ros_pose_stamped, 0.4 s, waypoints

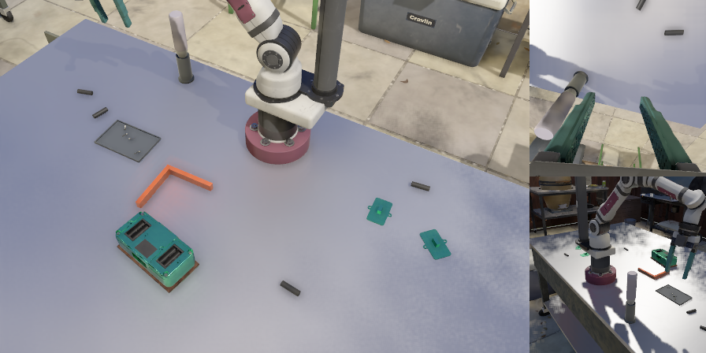R 33 -465 231, -21 -1 -98, 19 -98 -3, 59. Camera 783 442 936, -54 -34 -77, -52 86 -1
pose: {position: {x: 0.0328, y: -0.4651, z: 0.2312}, orientation: {x: -0.990, y: -0.096, z: 0.106, w: 0.004}}
gripper: {position: 0.0592}

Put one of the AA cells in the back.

pose: {position: {x: 0.0999, y: -0.5550, z: 0.1405}, orientation: {x: -0.990, y: -0.137, z: 0.030, w: 0.001}}
gripper: {position: 0.0542}
